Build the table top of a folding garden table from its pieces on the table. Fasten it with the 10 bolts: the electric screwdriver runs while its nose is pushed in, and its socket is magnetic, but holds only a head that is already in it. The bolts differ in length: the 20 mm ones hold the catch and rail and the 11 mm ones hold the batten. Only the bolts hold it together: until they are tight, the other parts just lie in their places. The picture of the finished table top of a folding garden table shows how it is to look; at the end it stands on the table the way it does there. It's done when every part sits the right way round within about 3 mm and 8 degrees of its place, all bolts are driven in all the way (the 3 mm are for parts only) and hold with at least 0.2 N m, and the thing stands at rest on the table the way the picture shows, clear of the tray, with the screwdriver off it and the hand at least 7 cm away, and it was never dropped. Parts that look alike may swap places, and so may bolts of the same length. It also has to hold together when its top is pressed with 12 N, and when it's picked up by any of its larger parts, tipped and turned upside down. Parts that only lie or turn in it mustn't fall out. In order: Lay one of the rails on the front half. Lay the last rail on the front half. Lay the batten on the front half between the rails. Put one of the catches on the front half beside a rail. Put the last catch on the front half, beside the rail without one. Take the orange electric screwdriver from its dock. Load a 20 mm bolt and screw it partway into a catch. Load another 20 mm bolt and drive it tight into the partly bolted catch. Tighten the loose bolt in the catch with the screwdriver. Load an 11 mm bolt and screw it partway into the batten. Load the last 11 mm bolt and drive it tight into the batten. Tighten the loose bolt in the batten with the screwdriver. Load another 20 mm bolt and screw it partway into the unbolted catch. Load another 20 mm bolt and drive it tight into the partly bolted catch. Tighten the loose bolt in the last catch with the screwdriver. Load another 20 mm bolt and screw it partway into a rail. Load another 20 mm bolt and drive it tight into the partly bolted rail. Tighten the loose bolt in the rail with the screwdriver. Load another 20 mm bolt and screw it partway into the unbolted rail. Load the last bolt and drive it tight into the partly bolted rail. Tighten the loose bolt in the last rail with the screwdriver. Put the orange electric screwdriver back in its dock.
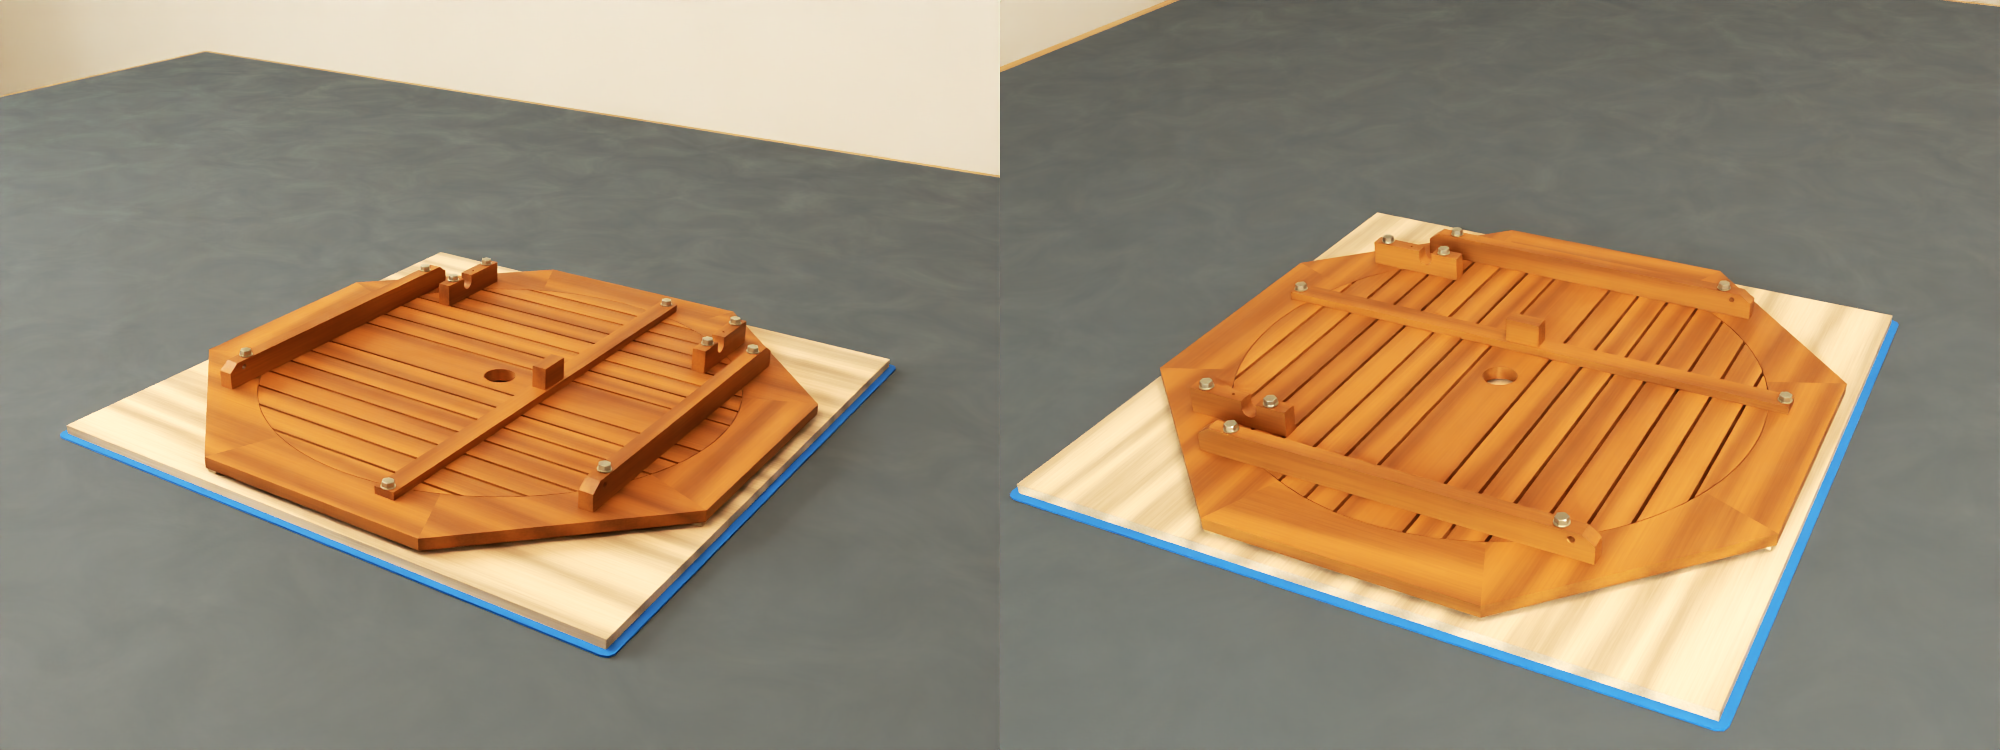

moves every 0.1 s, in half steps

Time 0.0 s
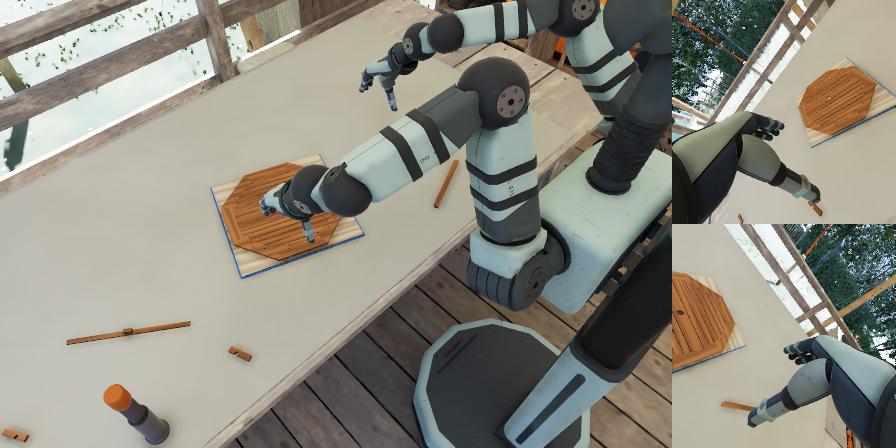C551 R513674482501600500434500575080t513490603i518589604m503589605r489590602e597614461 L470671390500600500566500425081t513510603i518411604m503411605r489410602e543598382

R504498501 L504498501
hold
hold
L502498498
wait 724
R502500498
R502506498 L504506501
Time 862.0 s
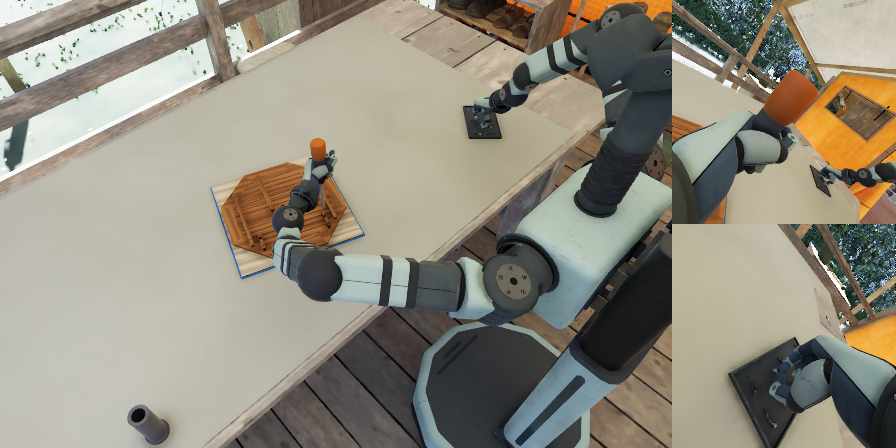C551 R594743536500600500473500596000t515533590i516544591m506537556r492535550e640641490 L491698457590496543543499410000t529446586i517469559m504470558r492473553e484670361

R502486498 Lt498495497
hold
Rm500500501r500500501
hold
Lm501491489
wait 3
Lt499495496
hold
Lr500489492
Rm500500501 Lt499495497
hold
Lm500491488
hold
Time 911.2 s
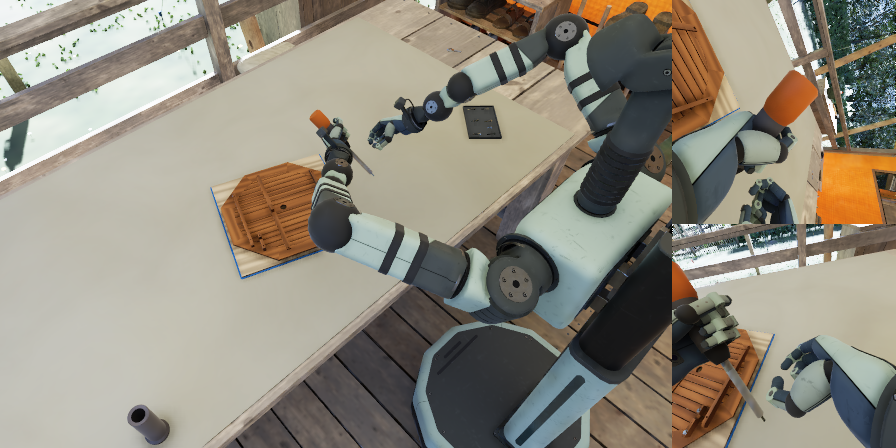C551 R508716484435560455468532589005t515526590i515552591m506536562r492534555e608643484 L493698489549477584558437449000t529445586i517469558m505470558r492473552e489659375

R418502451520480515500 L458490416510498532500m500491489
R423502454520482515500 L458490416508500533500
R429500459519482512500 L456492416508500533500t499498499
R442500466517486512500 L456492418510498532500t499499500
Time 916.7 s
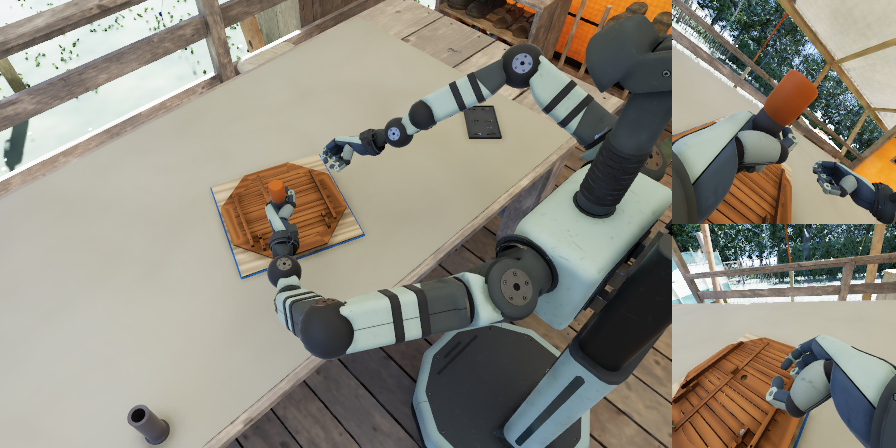C551 R482717470435561454446507584005t515526590i515552591m506536562r492534555e588652475 L465705438555496584584500445000t530447587i517469559m505470558r493472553e487671337

hold
hold
Lr499490492
L504498499i501493488
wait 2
L502500500t499498499
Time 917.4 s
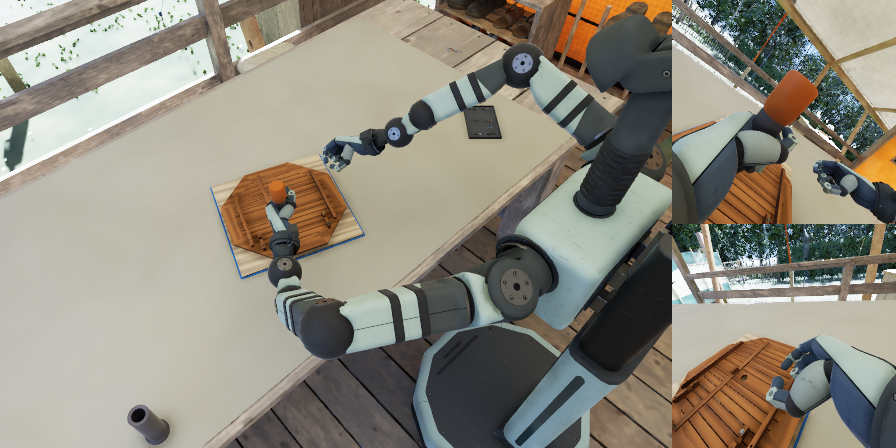C551 R482717470435561454446507584005t515526590i515552591m506536562r492534555e588652475 L465705438555496584584500445000t530447587i517469558m505470558r492473553e487671337

hold
L504496499t499498498m500491489
Lt499498499
Lr499490492
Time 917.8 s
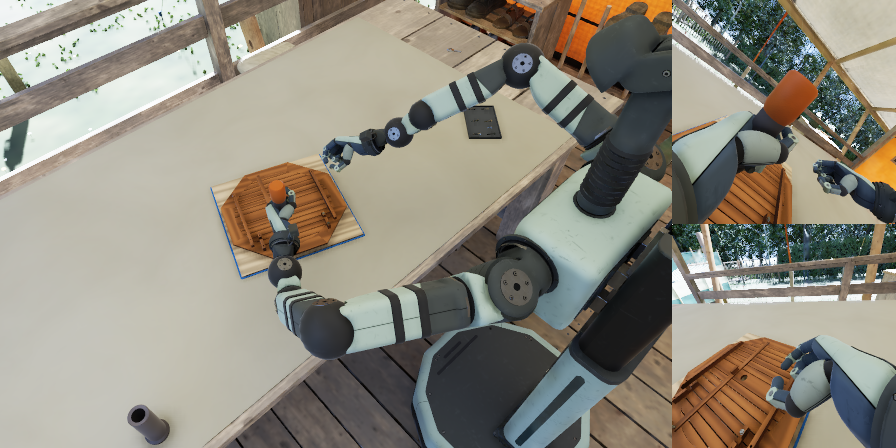C551 R482717470435561454446507584005t515526590i515552591m506536562r492534555e588652475 L465705438555496584584499445000t530446586i517469558m504470558r492473552e487671337

Lt499498499
L504496501t499497498
hold
Lt498497498
Lt498497498
hold
Lt499498499
Lt500499500
hold
hold
hold
Lt499498499i501492488
hold
Lt499497498
hold
hold
Lt498497498
Lt498496498
hold
hold
hold
hold
Lt499496497
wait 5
Lt499496498
hold
hold
hold
Lt499495497
L502494498r499490493
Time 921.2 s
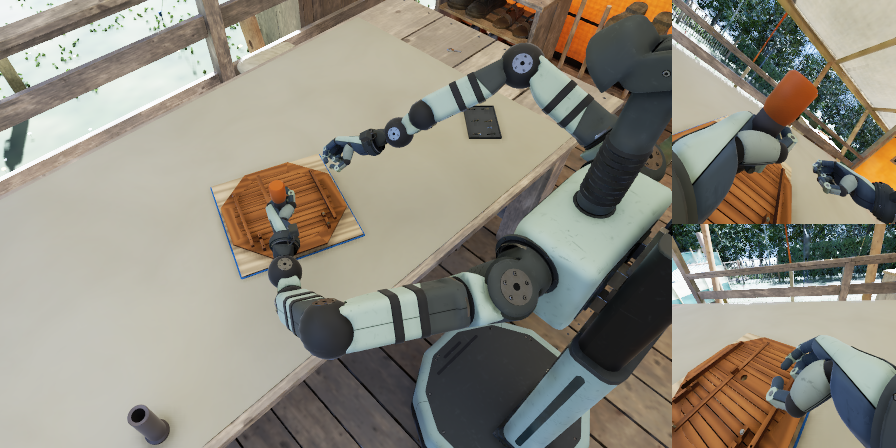C551 R482717470435561454446507584005t515526590i515552591m506536562r492534555e588652475 L465705438555496584584500445000t529445586i516469558m504470558r492473552e487671337

Lm501491490
L502498498
hold
L504498499i502493488
Lm500491489r499490492
hold
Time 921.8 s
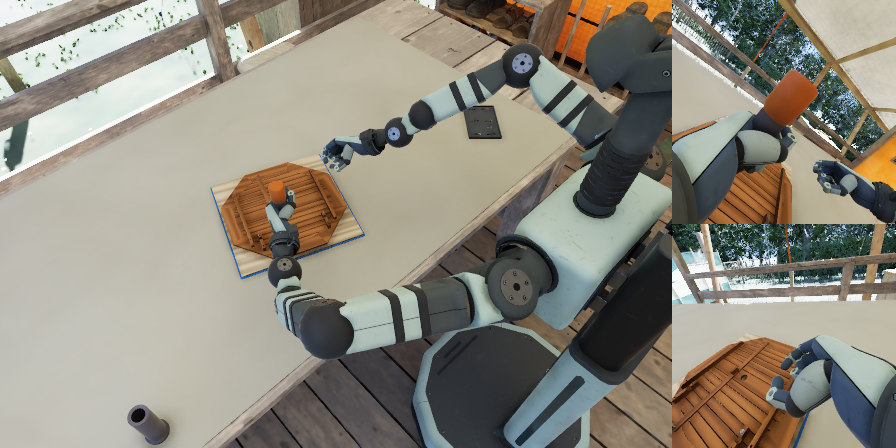C551 R482717470435561454446507584005t515526590i515552591m506536562r492534555e588652475 L465705438555496584584499445000t529445586i517469559m505470558r492472553e487671337

L502498500t499498499
Lt499499499
L504498501t499500500
hold
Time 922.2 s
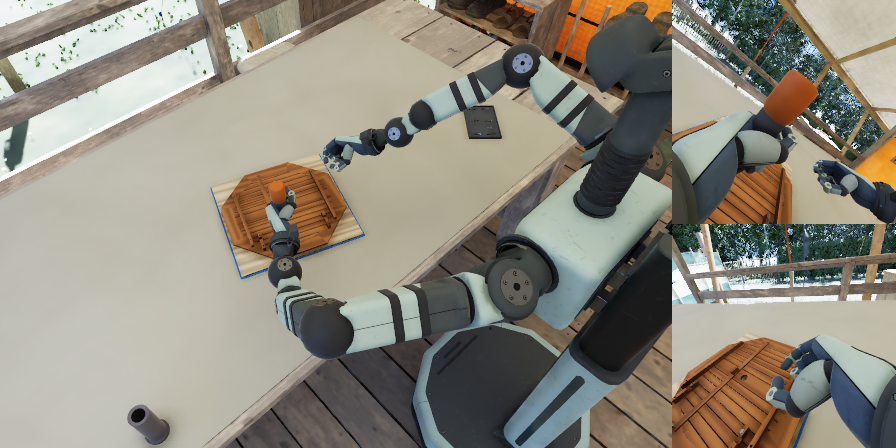C551 R482717470435561454446507584005t515526590i515552591m506536562r492534555e588652475 L465706438555496584584499445000t529447586i517469559m505470558r492472553e487671337

L502498500
L504498501
L504498501
hold
hold
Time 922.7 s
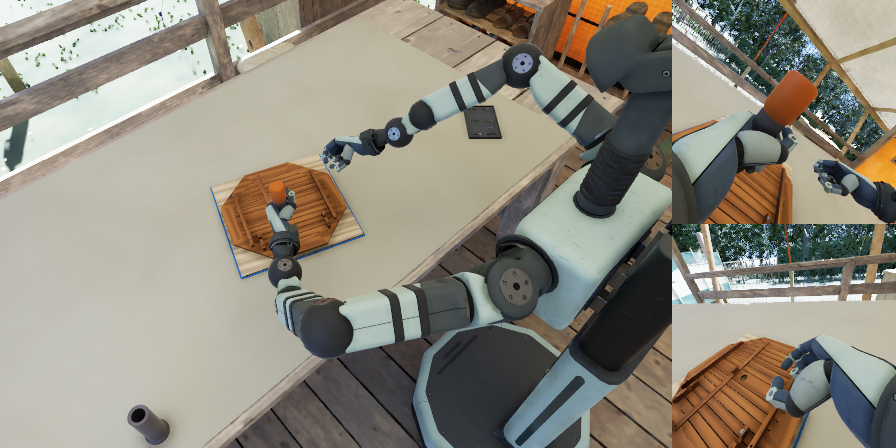C551 R482717470435561454446507584005t515526590i515552591m506536562r492534555e588652475 L465706438555496584584499445000t529447587i517469559m505470558r492472553e487671337

Li501493488
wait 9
Lr500490492
Lm500491488
hold
hold
hold
Li501492488r499490492
hold
hold
Lt499498499
Lt499497498
hold
Lm500491489
Lt499497498
hold
Lt499496498
hold
hold
hold
hold
Lt499496497
hold
hold
hold
L502498498
